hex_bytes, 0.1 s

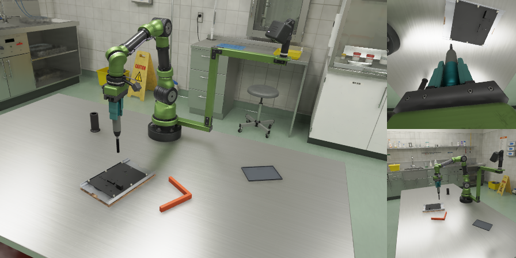R -261 467 1026, -5 100 2, -23 1 -97, 31. Camera 703, 3 44 90, 100 -7 0

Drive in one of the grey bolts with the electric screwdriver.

81C80685A8017F47ECFFF
